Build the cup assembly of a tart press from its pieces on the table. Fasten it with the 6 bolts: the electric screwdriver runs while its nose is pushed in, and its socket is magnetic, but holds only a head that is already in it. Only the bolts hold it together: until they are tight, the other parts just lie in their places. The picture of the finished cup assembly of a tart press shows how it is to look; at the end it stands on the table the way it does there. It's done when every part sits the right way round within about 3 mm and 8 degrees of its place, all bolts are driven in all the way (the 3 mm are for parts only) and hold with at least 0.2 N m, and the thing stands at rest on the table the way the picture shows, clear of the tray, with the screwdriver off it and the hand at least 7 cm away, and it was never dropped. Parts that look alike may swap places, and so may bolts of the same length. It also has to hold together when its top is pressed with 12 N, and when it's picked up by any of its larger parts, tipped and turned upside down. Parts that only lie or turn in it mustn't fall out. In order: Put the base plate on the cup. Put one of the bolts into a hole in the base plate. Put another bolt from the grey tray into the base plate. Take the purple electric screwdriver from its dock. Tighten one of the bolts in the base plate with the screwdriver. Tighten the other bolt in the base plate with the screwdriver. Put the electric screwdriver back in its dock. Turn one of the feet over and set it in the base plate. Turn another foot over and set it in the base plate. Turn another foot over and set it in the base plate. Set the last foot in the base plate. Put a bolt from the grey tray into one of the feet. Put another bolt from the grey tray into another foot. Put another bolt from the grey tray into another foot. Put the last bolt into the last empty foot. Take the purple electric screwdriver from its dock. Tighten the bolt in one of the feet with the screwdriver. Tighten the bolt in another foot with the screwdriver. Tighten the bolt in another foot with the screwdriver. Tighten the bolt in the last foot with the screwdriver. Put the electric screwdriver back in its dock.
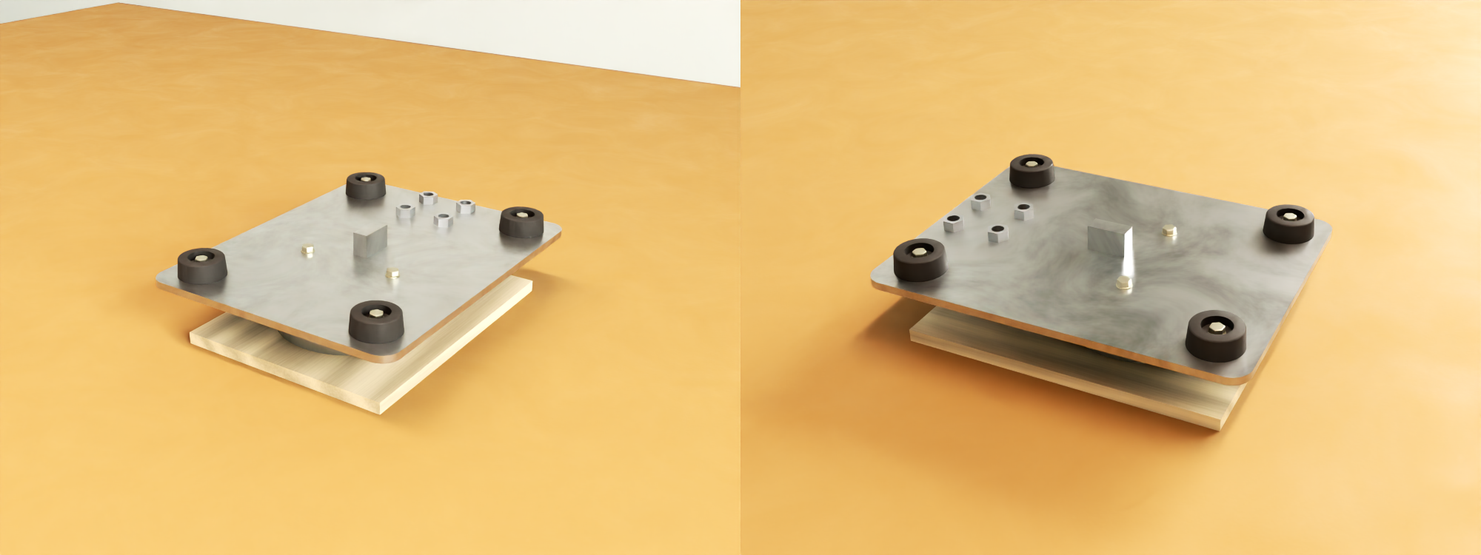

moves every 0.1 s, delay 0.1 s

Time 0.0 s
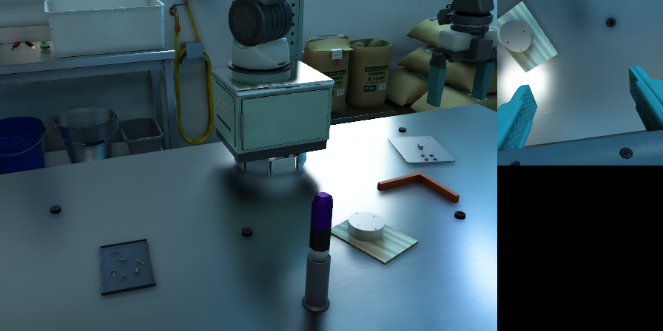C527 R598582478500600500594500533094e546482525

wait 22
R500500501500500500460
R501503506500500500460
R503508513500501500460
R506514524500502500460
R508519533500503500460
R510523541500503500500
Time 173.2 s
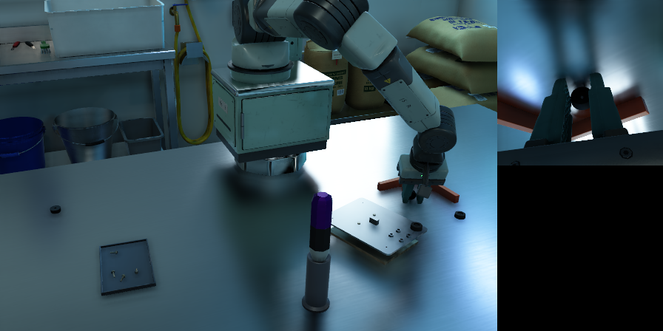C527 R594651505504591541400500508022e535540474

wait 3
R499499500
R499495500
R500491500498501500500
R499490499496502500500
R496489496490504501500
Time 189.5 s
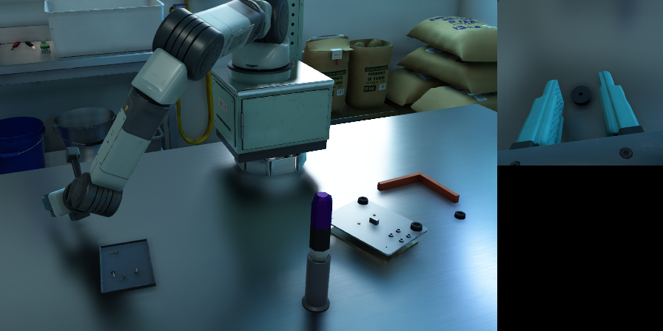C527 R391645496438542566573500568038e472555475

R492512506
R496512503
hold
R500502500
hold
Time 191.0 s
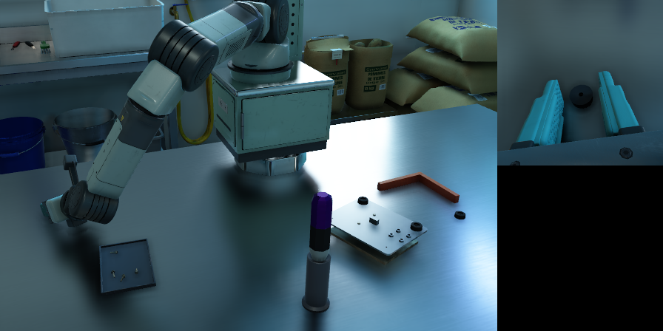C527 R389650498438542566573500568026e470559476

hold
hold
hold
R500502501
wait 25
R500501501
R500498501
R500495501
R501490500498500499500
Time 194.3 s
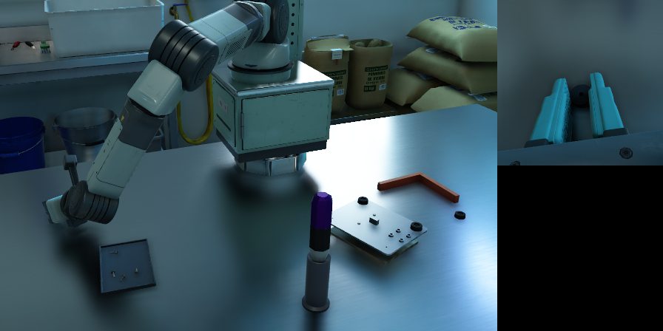C527 R389649498438542566573500568022e470558476

R503487500496499496500
R507481500492498492500
R513478501488497487500
R522481502483496482500
R529488504481495479500
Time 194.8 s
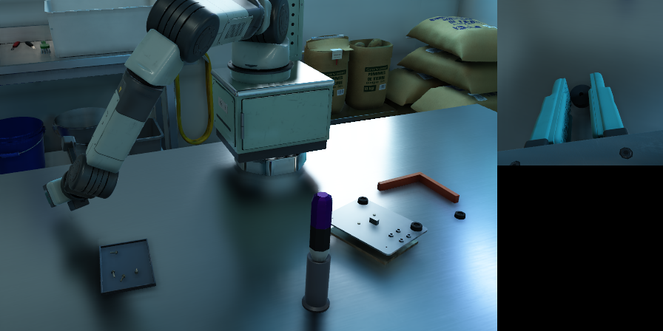C527 R393641498443559557571500571022e470535479

R534496504480495478500
R537500504480495477500
R538503504481495476500
R539503504481494476500
R539503503482495476500
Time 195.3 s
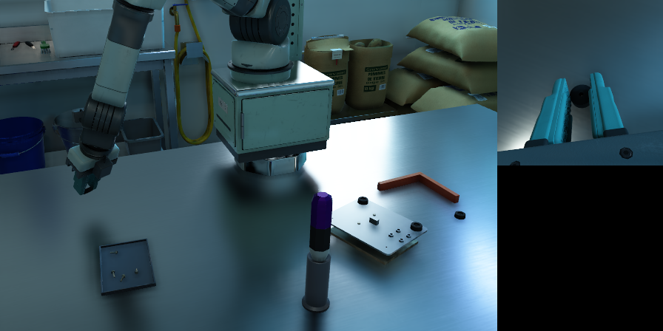C527 R411640500469591526563500577022e458510499

R539502502482495475500
R536502496483495475500e444495578
R532503490483494475500e446512577
R526511483484495475500
R518518479486496478500
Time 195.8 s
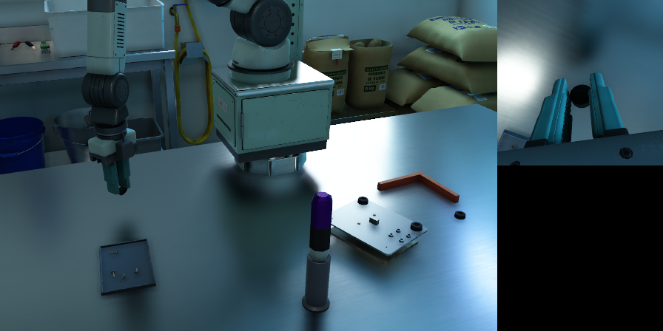C527 R429641498508600495555500584022e433510534

R511521482490497484500
R506518489493498490500
R503511496496499494500
R501504499
R500501500500500500500
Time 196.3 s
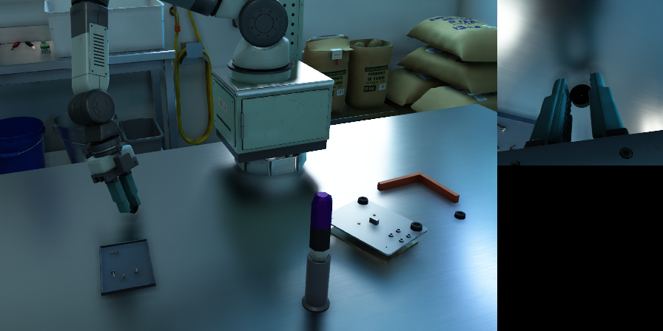C527 R433649491530594482551500586022e422525546

hold
R500500500
hold
R500501500
R500504500
R500507499
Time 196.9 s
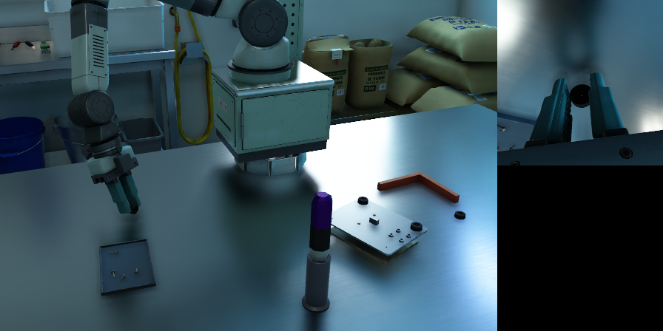C527 R433649491529594482551500586022e422525545

hold
hold
hold
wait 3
R500501500
hold
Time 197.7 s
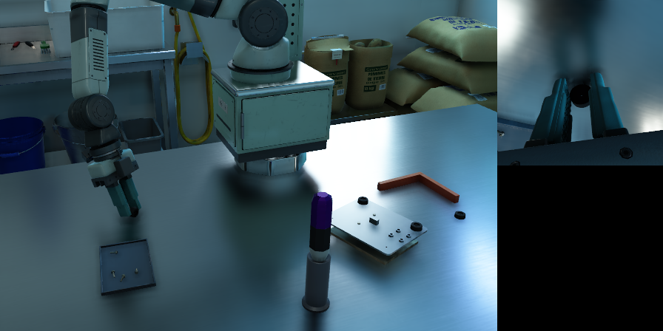C527 R433651491529594482551500586022e422527545

R500501500
R500501500500500500520
hold
hold
hold
hold
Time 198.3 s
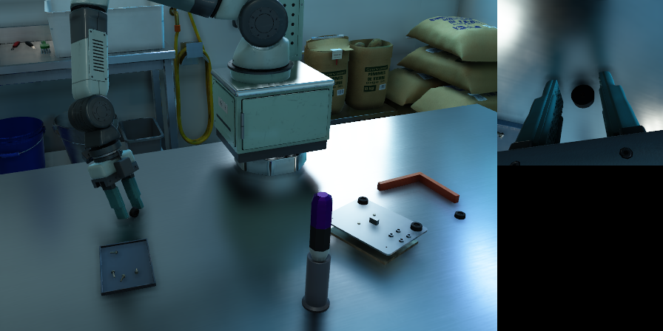C527 R433651491529594482551500586042e422527545

R500499500
hold
R500499500
hold
hold
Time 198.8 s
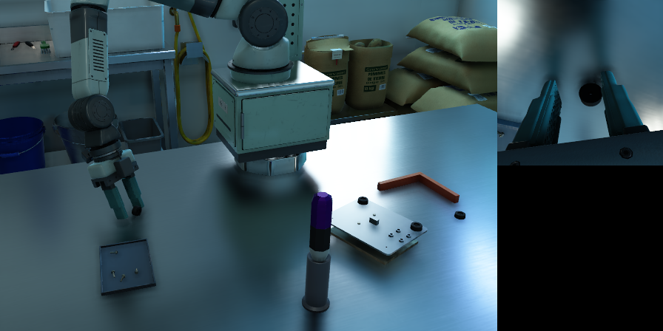C527 R433651491529594482551500586042e422527545

hold
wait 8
R500498500
R500495500
R500494500500505500500
R500494499500511500500
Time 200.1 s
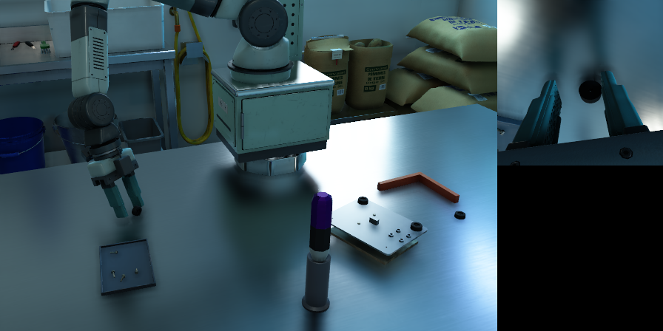C527 R433649491529594482553500585042e422525545

R500492498500519499500
R501490498500527499500
R500487497499534500500
R500486497499537500500
R499486497499539499500
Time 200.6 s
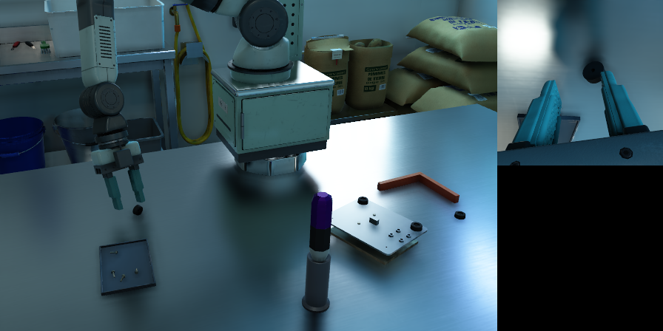C527 R434644490517594469587500549042e427516544

R499486498499539499500
R500486498499539500500
R500486499499539500500
R501487499499538500500
R501488499499538500500e518484481
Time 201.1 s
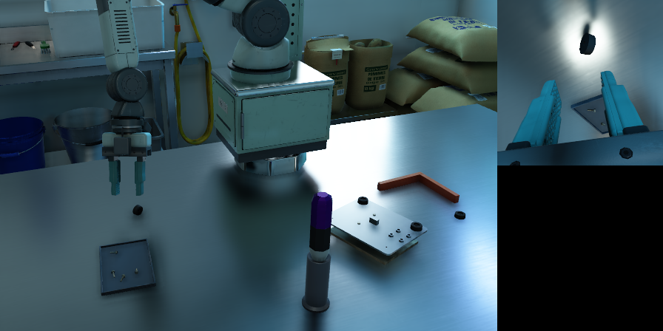C527 R433637489493593464598500481042e436505537

R503491498500538500500
R505495498500539500500e517493474
R506501499500538501500
R506505501500539501500
R504509501499538501500
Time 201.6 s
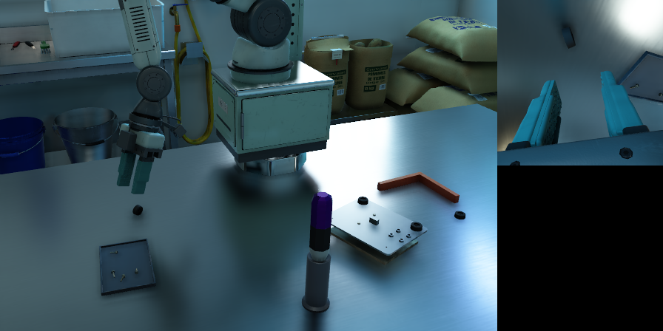C527 R436635489471593476564500423042e443502523

R503512502499539501500e506514473
R503513502500539501500
R503513503500539501500e504516476
R503514503500539501500
R503514504500538501500e500518483
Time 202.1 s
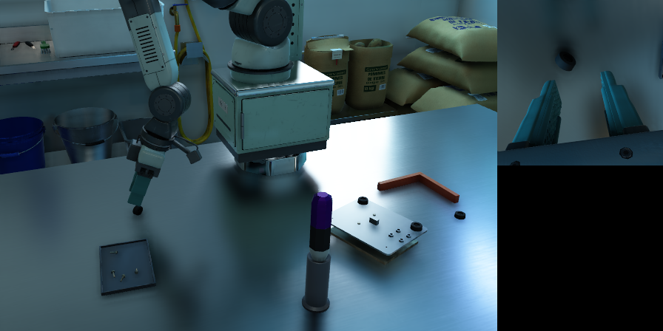C527 R437642490460592500500500400042e446510511

R503513502500536501500
R503511502501532500500
R503509502501525500500
R502506502500517500500
R501503501500509500500
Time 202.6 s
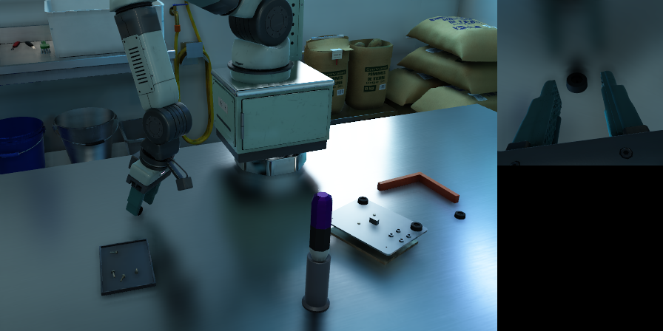C527 R438647491465591520451500413042e446517505

hold
hold
hold
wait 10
R500501500500502500500
R500502500500504500500
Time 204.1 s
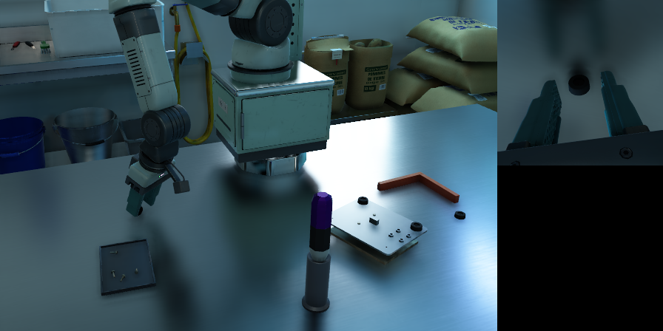C527 R439647491466591521448500414042e445517505

R500504500500506500500
R501505501500507500500
R501507501500506500500
R500509500
R500507500500501500500
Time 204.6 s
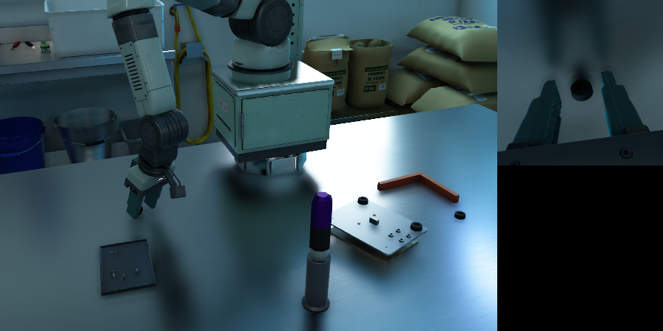C527 R439650491468591524440500420042e445521504

hold
hold
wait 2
Re514494489
hold
R500500499
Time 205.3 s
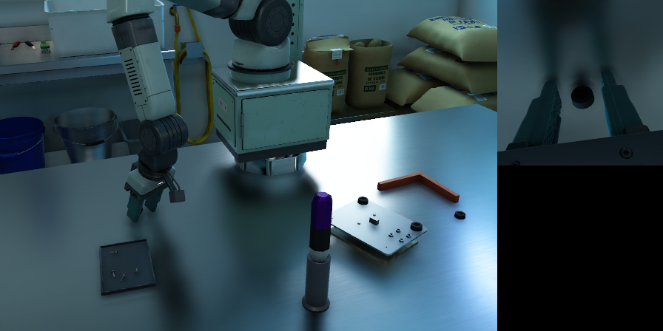C527 R439651491468591524440500420042e448520500

R500502500
R500502500
R500501500500500500460
R500501500500500500460
R500501500500500500460
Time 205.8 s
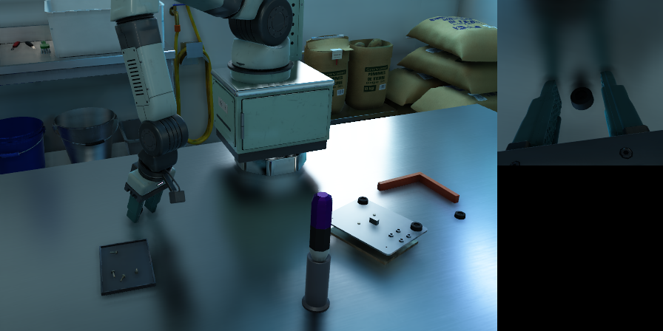C527 R439651491468591524440500420033e448520500

hold
hold
hold
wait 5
Re523495483
hold
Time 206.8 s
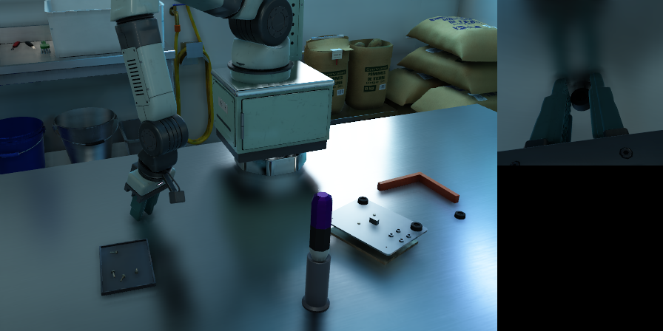C527 R439651491468592524440500420022e451519498

hold
hold
R500501501
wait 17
R500498501
R500495501
R501491500499500499500
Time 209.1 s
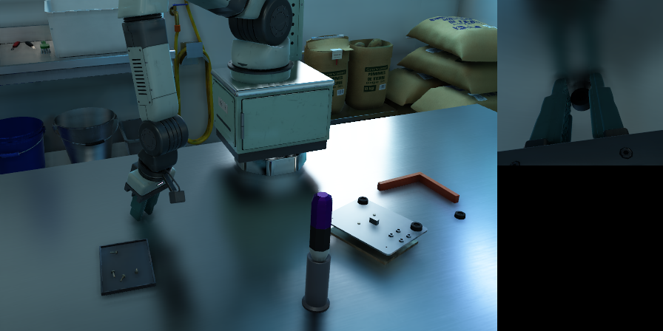C527 R439651491468591524440500420022e454518496

R504489500498500498500
R510483499496499495500
R517476498493498490500
R527470498490497485500
R536468498488497482500
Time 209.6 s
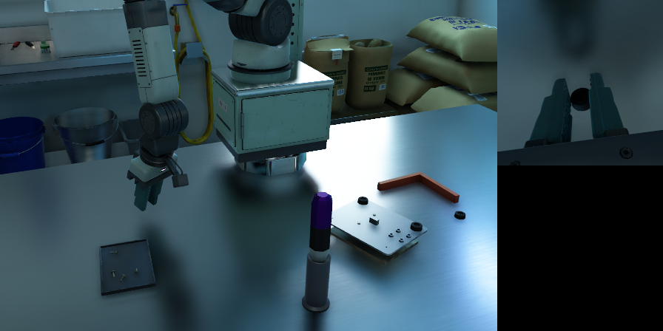C527 R444642491477596516441500419022e454506506

R546472498487497480500
R553480498487496478500
R556490498487496479500
R558495498487497479500
R560498497488497479500
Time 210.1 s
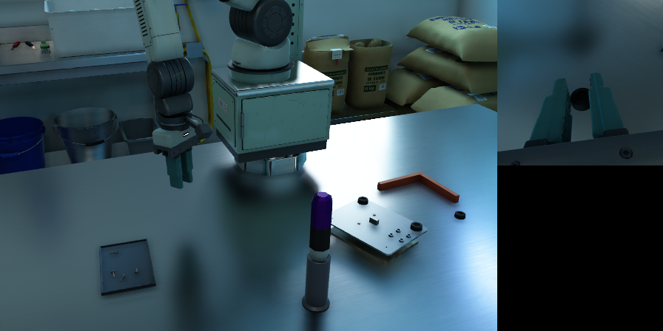C527 R469632489510599493447500415022e451497520

R559499495489496479500
R560500492489496479500
R559499490489497479500
R559498489489497479500
R557497488489497479500
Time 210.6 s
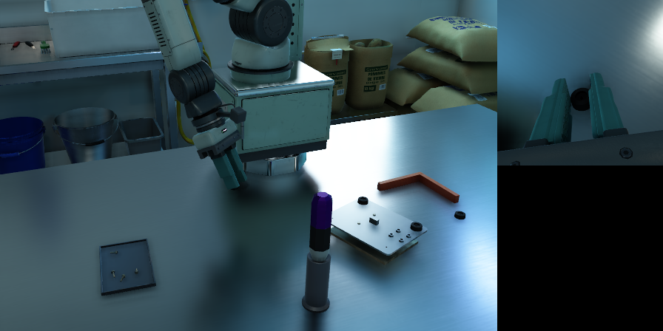C527 R499630485545586475452500412022e451504512

R558496486489497479500
R556496485490497479500e487542478
R556498485490497478500
R554500485490497478500
R548505486491497480500e490563479
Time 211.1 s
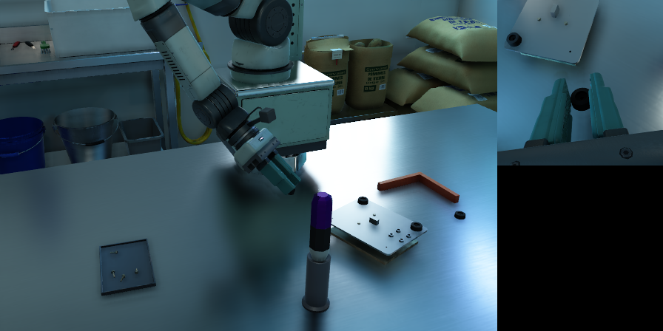C527 R528629477574558465457500410022e446526499

R542510488492497482500
R531511492494497486500
R520510495496498490500
R510506497
R504503499499500498500
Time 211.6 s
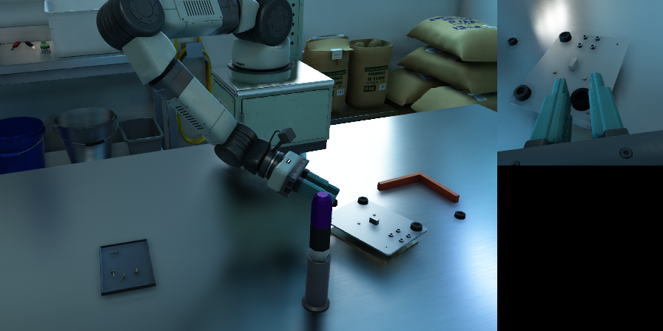C527 R544633472587533463461500408022e444549493

hold
hold
hold
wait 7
R499503500
R497509500
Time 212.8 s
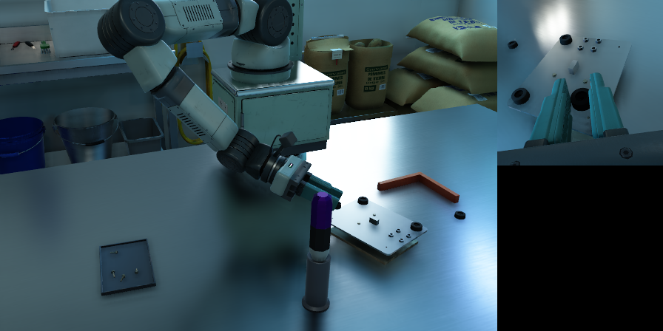C527 R545634472587533463461500408022e444550493

R496514500
R497515500
R499512500
R500507500
hold
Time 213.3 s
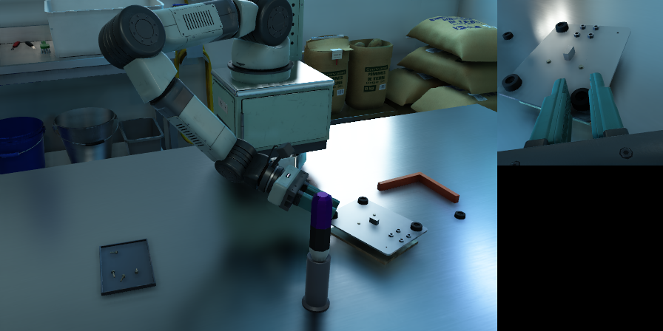C527 R544640472587533463461500408022e444555493

hold
hold
Re508494493
hold
hold
hold
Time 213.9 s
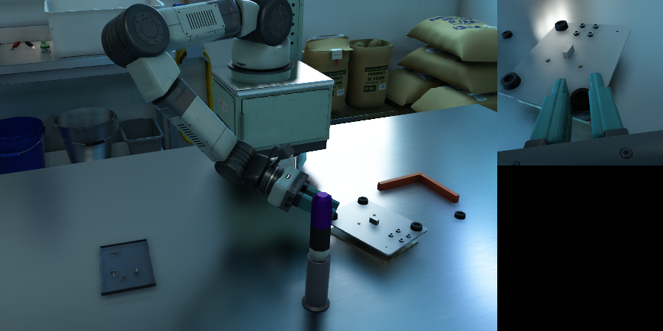C527 R543640472587533463461500408022e446554491

hold
R500501500
R500501500500500500514
R500501500500500500512
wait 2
R500499500
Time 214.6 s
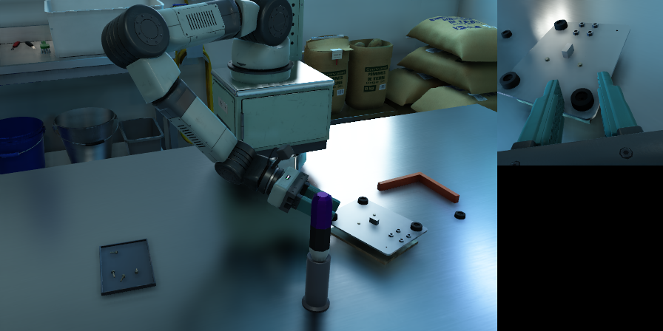C527 R543640472587533463461500408034e446554491

hold
hold
hold
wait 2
Re517490487
hold
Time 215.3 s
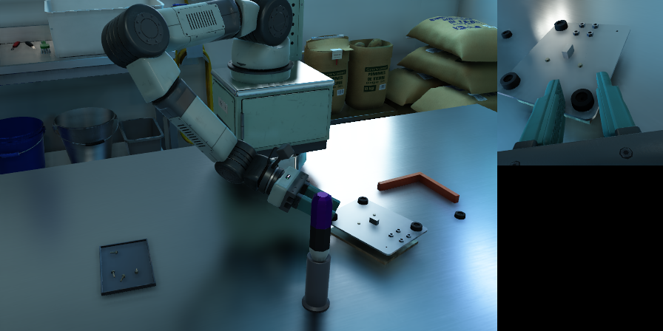C527 R543640472587533463461500408034e448553490

hold
hold
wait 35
R500499500
R500495500
R501492501
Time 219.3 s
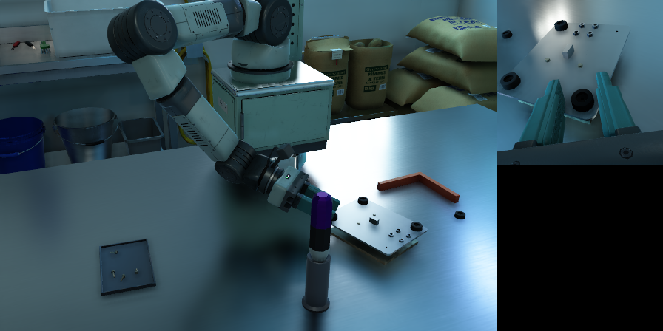C527 R543639472587533463461500408034e450551488

R503491501501498502500
R507490502501495504504
R515488505502491507500
R523488508503487511500
R533490510504483516500
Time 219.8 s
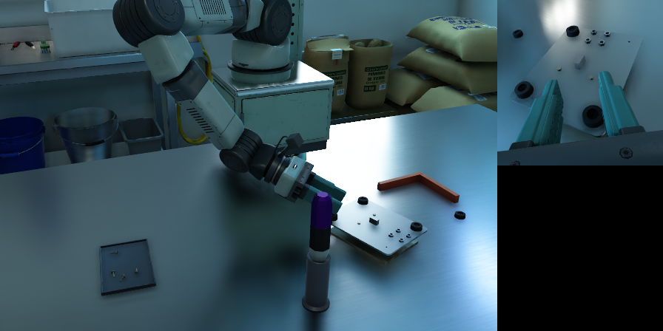C527 R549634474587542474472500404038e458538484

R538494511504480518500
R540498511502479519500e557466488
R540500511501478519500
R540501512499479519500
R538502510498480518500
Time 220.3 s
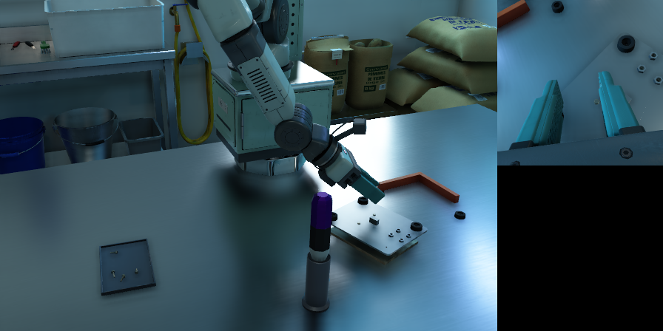C527 R570633479572570507509500400038e487521478

R538503509496480518500
R538503508495480518500e606466520
R538503508494480517500e603474532
R539504508493480517500e598484540
R539506508491479517500
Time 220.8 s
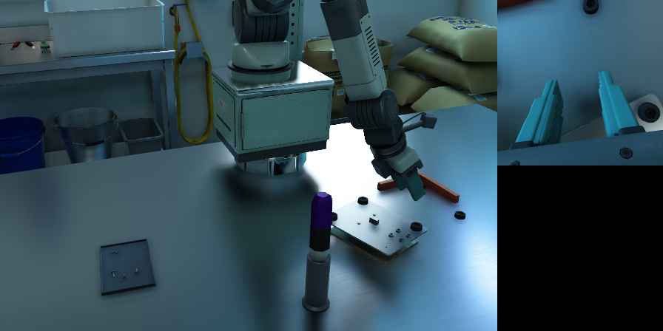C527 R589634483542589520544500410038e536508488

R539508508490479517500
R538510508488479516500
R536513506487479515500
R535515505487479513500
R531516504487482511500
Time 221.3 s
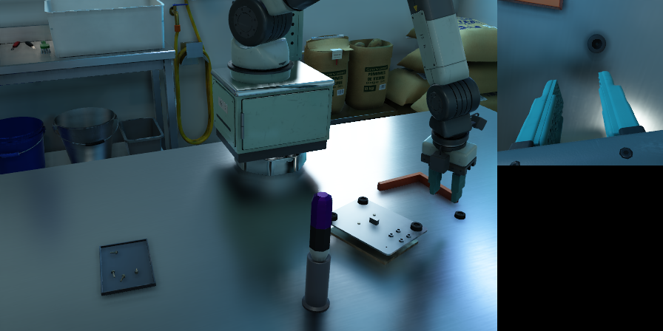C527 R608640486510599511574500432038e573513514

R523515503490486508500
R515511502493491505500
R508507500496495503500
hold
hold
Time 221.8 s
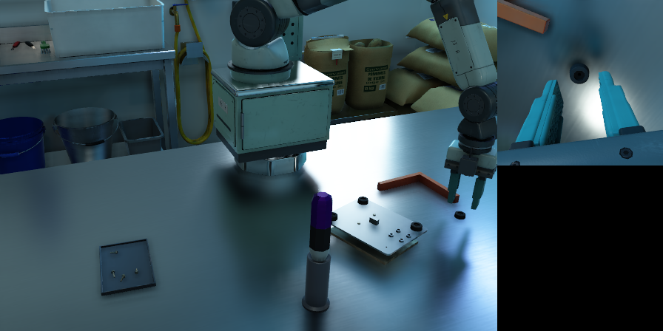C527 R616644487500600500583500444038e583521524

hold
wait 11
R500501500
R500506500
R499511500
R499515500
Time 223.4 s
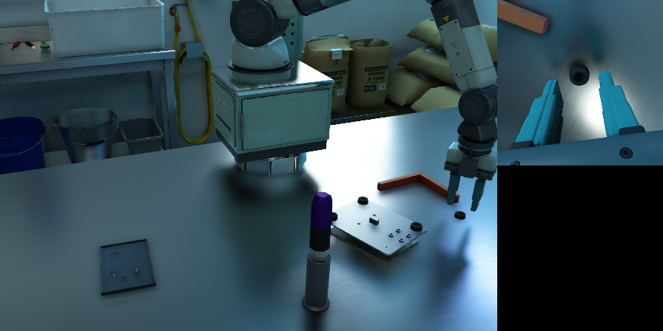C527 R615647487500600500583500444038e584522523

R500516499
R500514500
R500510500
hold
R500501500500500500462
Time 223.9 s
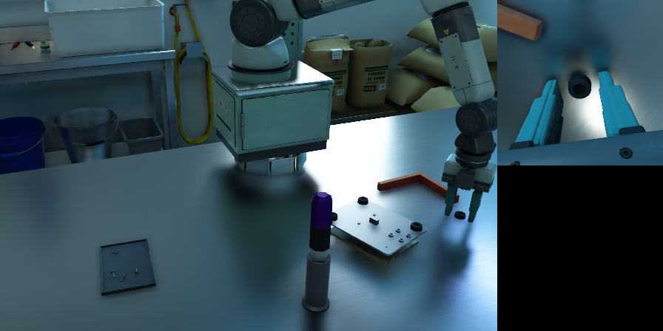C527 R615653487500600500583500444038e585527522

hold
hold
hold
hold
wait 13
R500498500
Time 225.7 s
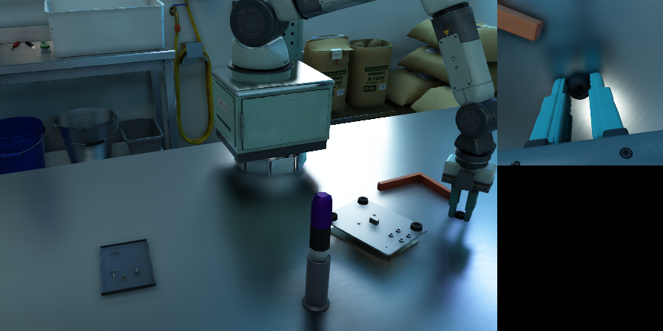C527 R615653487500600500583500444022e585527522

R500495500
R499492499
R497490498500501500500
R492488494500502500500
R486483489500505500500
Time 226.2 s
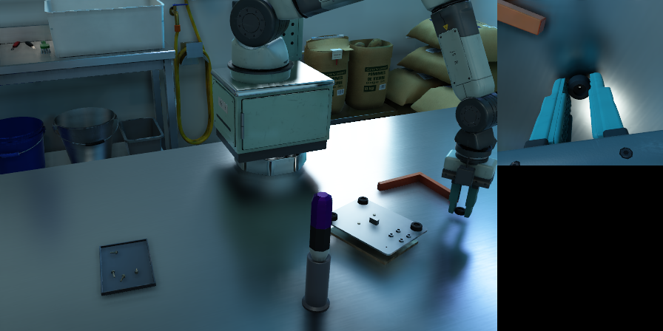C527 R614648486500600500582500443022e583523522

R479478483500507500500
R473474479500509500500
R468474475500510500500
R464478472500510500500
R461484469500511501500
